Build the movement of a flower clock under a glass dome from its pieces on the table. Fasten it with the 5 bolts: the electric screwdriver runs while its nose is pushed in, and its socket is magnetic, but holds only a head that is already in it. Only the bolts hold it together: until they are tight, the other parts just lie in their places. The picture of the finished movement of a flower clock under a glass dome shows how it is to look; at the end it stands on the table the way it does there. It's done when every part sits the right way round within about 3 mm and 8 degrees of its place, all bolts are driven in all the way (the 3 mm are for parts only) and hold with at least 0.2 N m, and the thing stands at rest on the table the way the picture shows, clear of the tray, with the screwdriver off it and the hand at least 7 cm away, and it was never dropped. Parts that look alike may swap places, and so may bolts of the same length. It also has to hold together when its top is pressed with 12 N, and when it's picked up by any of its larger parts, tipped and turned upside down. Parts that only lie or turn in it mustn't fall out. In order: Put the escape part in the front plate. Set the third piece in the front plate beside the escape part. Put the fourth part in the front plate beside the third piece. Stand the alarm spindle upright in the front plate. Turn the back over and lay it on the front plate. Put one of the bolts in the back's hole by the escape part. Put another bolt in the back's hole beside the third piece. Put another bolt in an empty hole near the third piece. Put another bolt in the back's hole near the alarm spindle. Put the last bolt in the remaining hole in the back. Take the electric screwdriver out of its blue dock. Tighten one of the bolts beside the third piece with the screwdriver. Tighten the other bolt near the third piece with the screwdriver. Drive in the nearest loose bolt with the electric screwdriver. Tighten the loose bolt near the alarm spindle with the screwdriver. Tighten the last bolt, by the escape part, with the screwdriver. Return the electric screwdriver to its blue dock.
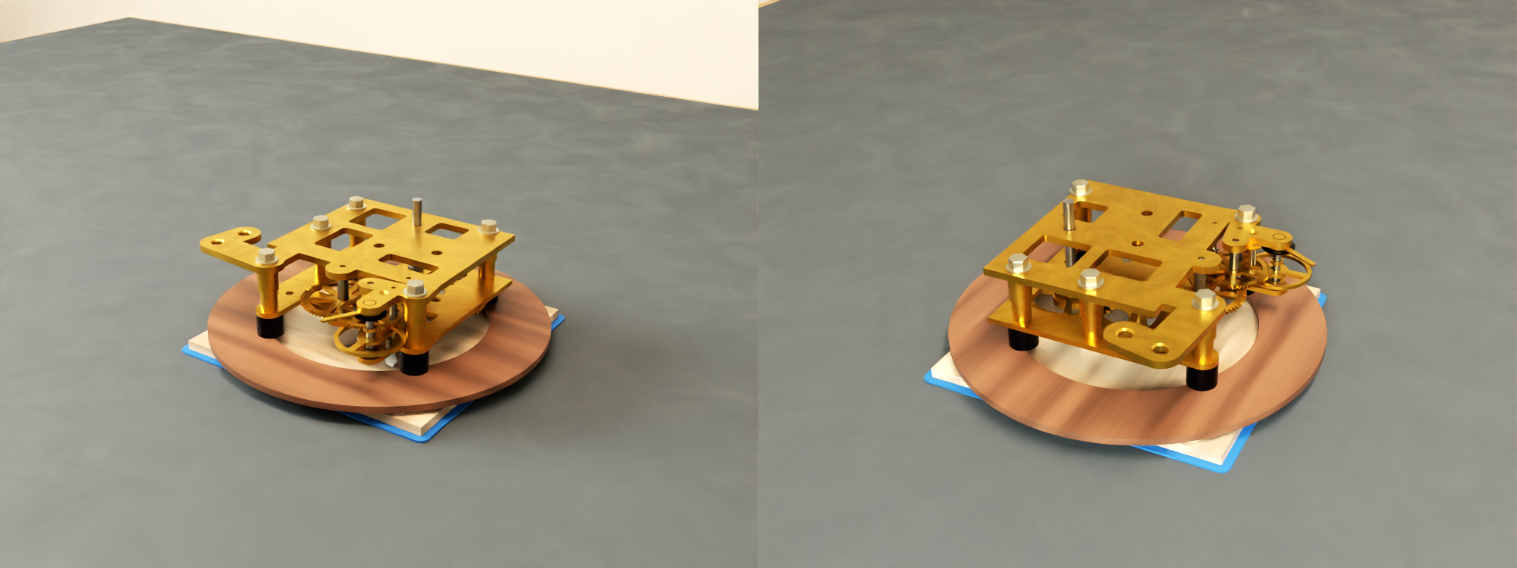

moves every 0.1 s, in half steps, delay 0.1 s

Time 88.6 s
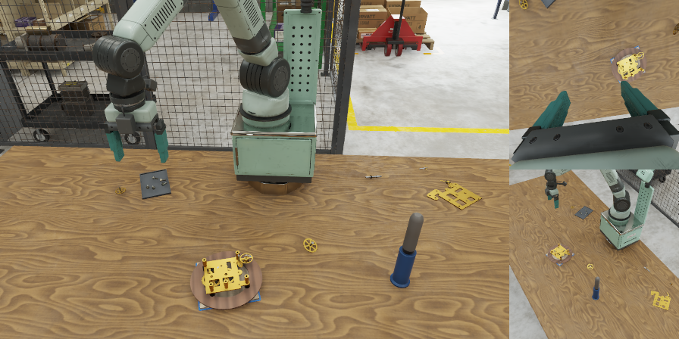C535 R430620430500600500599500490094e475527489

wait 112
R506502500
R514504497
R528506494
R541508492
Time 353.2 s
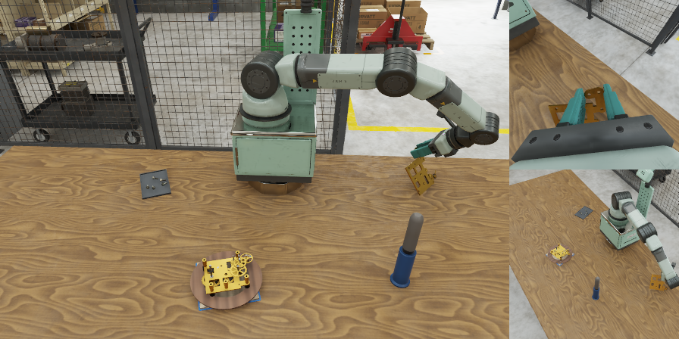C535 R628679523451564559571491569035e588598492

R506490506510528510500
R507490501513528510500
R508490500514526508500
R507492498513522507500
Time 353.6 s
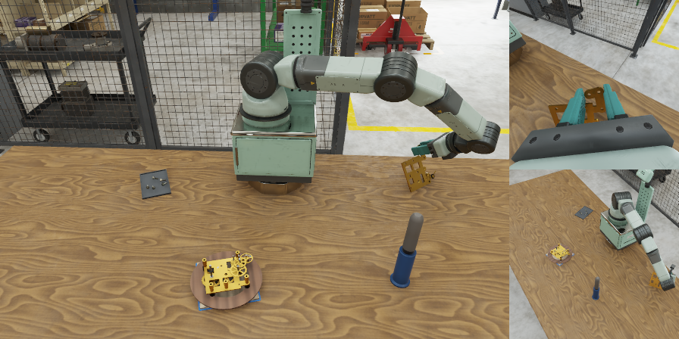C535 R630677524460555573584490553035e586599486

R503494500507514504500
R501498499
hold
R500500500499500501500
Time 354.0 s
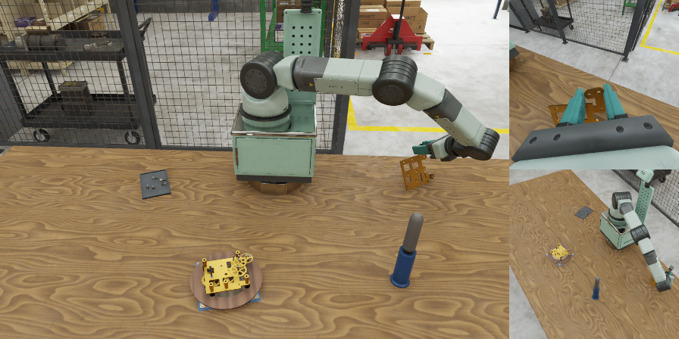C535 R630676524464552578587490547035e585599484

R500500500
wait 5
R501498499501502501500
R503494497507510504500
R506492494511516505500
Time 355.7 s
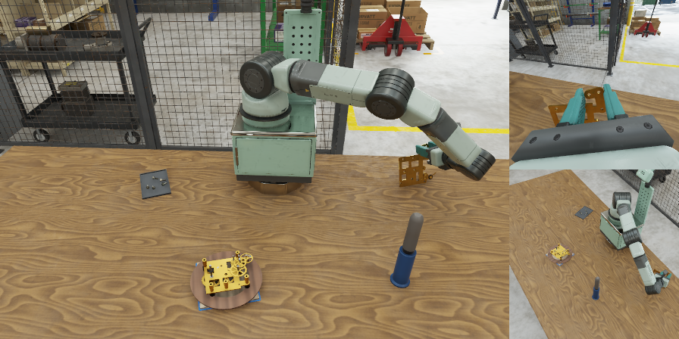C535 R632673520480531593596488524035e579607473

R503498483517504505500
R503500483514500505500
R503500483514500505500
R503502483513500504500
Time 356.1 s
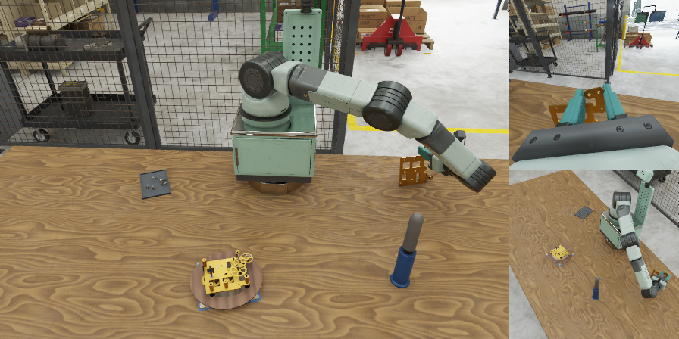C535 R633672516482519597597488521035e578615472

R504502476506502503500
R504504470
R505506466496504501500
R505508466496504501500
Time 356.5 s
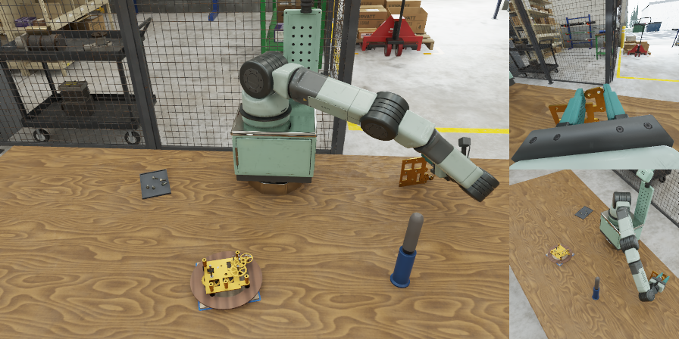C535 R634672511483513598597488519035e577621472

R505508466496504501500
R505510466493504502500
R505514466486504500500
R507516467477506500500
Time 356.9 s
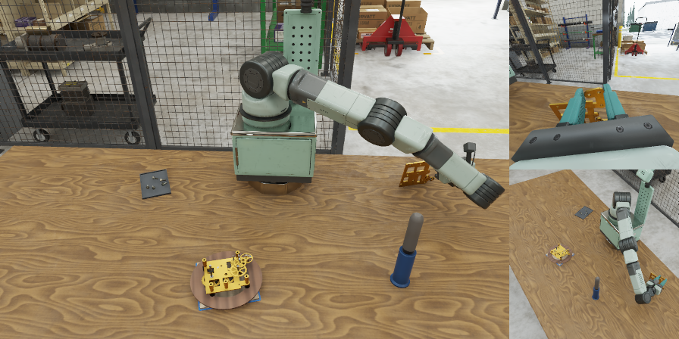C535 R635672504486515598598488516035e577624472

R507516470470506499500
R505518472466506498500
R504518473463506498500
R504520473463506498500
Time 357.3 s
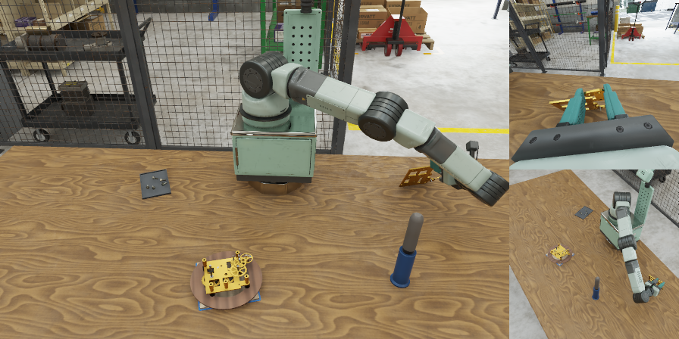C535 R637675497491534594599490513035e576612468

R504520473463506498500
R502520475462506499500
R504520476462506499500
R504520476463504498500
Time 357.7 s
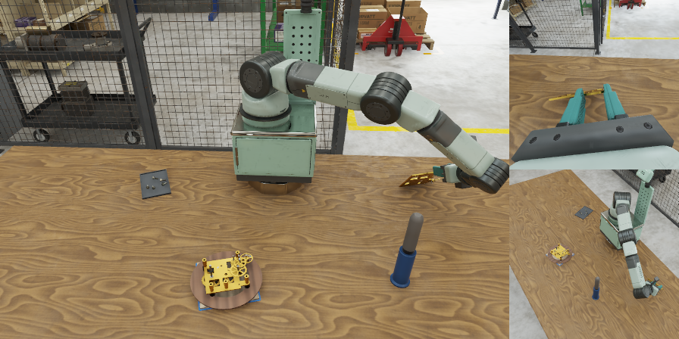C535 R638678492496557582599491511035e575600468

R502520477462504499500
R504520479463504501500
R503522480463504501500
R503524480463504501500
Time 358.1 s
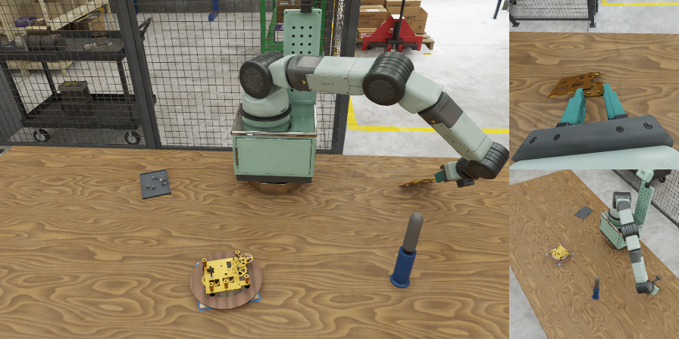C535 R639682487500576565599492510035e576589472

R501524482462504502500
R503526483462504502500
R501526484463502501500
R503526486463502501500
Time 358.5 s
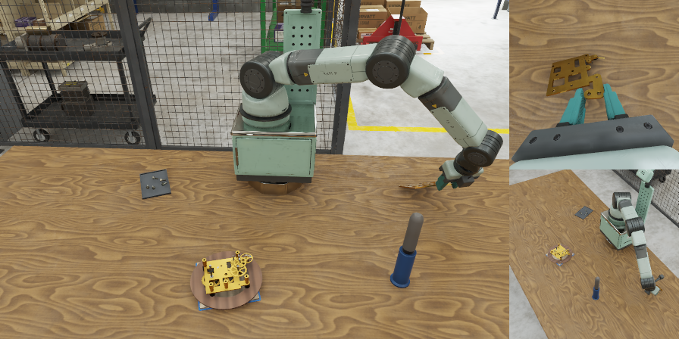C535 R639688483502590543600494508035e578582479

R503524489465502499500
R503524489465502496500
R503522491466500495500
R503524491467500493500
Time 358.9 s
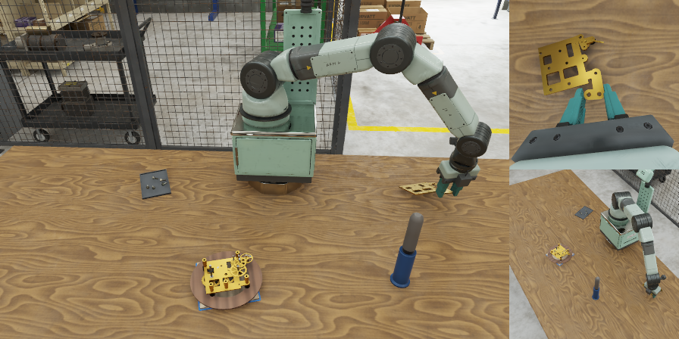C535 R639692481504598522600495508035e581579487

R501526493473502493500
R501526493480504495500
R500528497490502496500
R501524499
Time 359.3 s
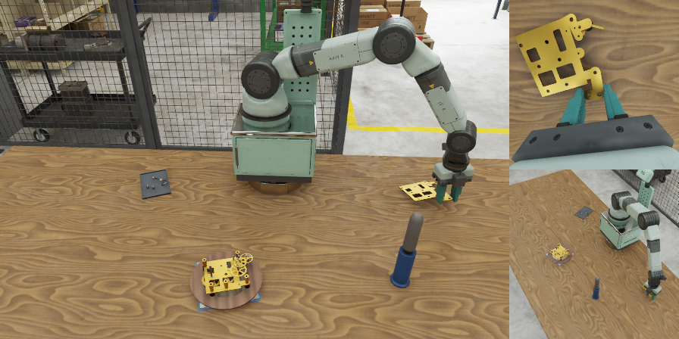C535 R640697479508600503599491507035e584577496

R499514499
R500506500500500500500
hold
hold
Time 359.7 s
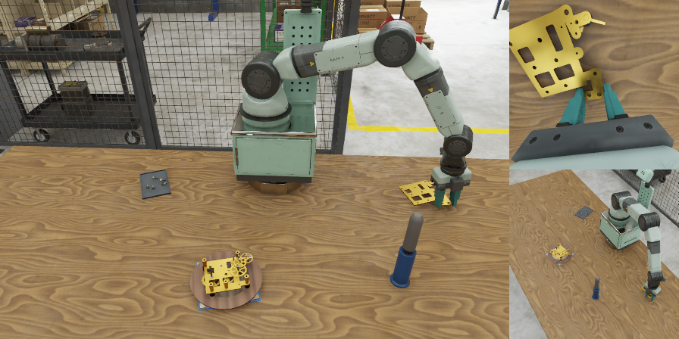C535 R640701478510600502599490507035e585580496

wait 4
R500500500500500500514
R500500500500500500511
hold
hold
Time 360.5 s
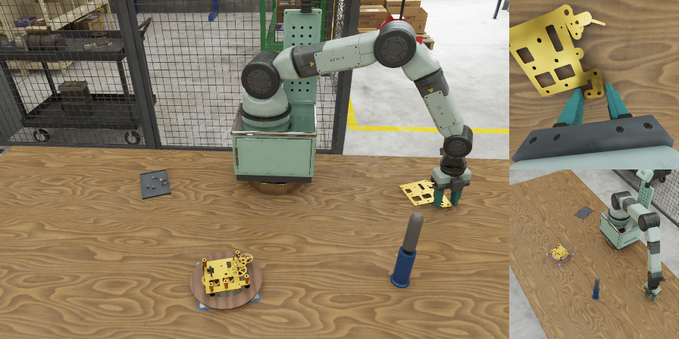C535 R640701479510599502599490507046e585580496

R500498500
R500494500
R500486500
R500480500
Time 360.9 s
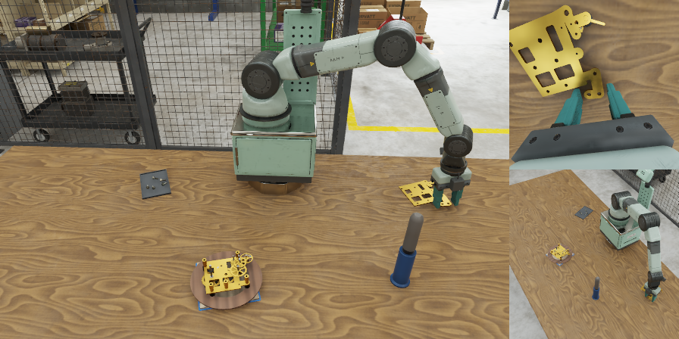C535 R640700479510599502599490507046e585579496

R500474500
R499474501
R500474500
R500478500
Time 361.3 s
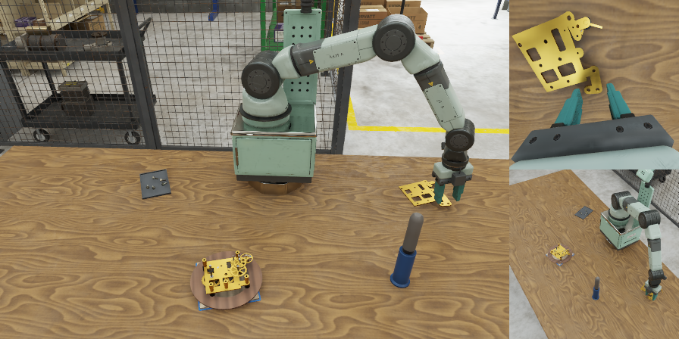C535 R640695479510599502599490507046e584575496

R500482500
hold
R500498500
hold
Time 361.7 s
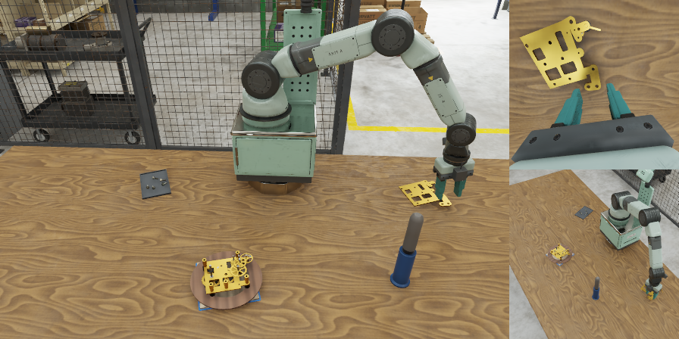C535 R640692479510599502599490507046e583573497

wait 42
R499492499
R499484499500502500500
R497480503500508500500
R496486507500516497500
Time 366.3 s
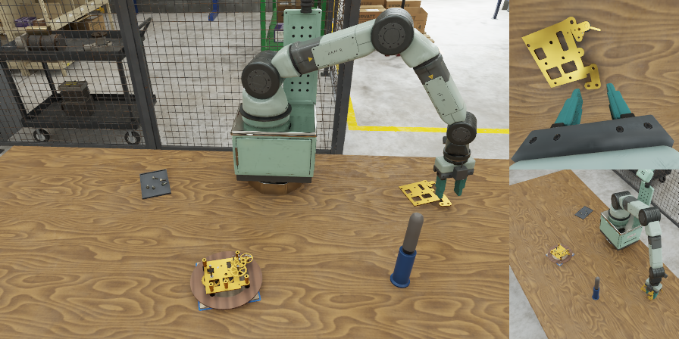C535 R640690479510599502599490506046e582571497

R495492511499522496500
R493496513499526496500
R493498516500532494500
R489502514501536493534
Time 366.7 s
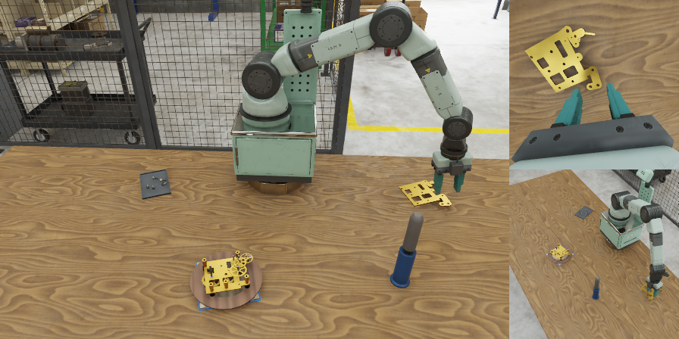C535 R639688481512599499599488492046e582568501

R488504519501538493500
R489504517503538491500
R490504519506538491500
R490504519507538490500
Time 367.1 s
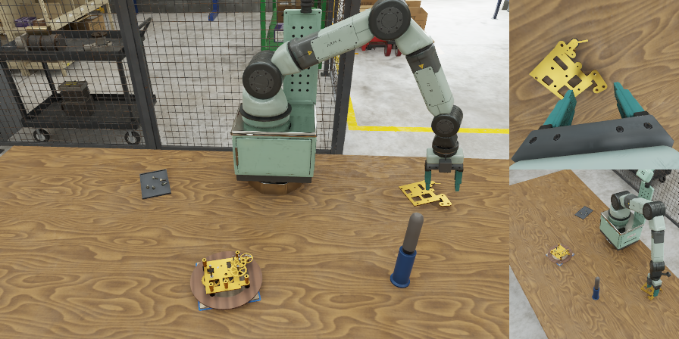C535 R636689484518598497591482462080e581565506

R490504521507538490500
R489504520508536489500
R490504519510536490500
R489504517511536489500
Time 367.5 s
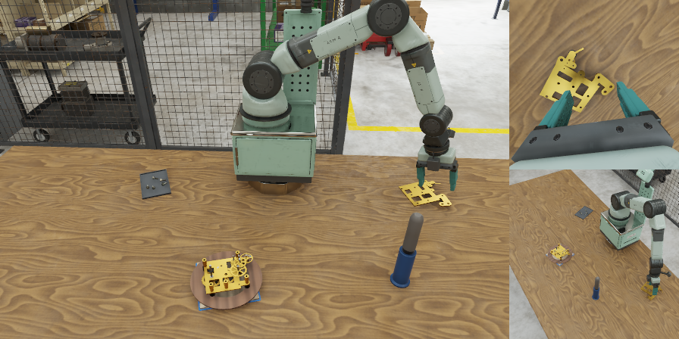C535 R634690488525597496576479438080e580563506

R489504520514536488500
R489504517515536490500
R492504520515534490500
R492504520517532488500
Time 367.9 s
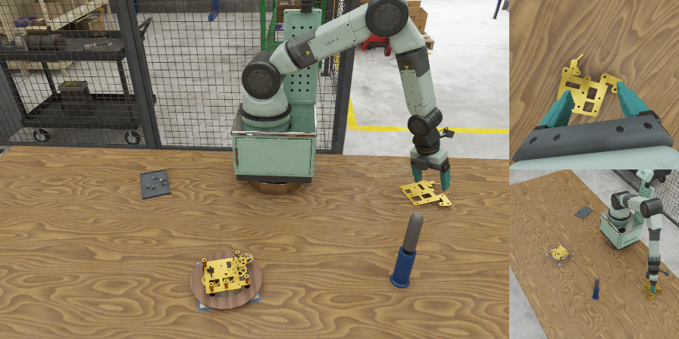C535 R632691492530595498558480421080e578562501

R490504521520532488500
R490504519520530491500
R490506519518526493500
R492506517518522493500
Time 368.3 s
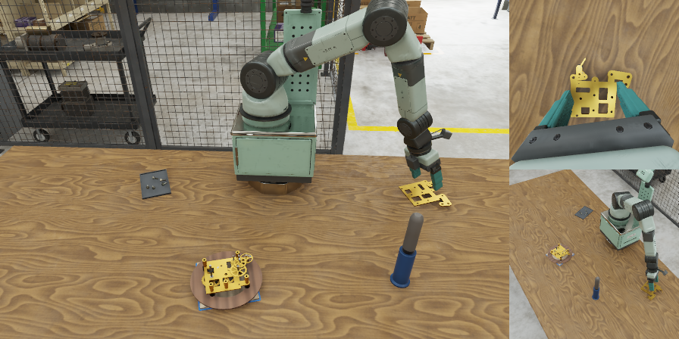C535 R630692496538592503534489407080e573564485

R495504514517520494500
R496504510513516496500
R497506509508510497500
R497508506507506498500
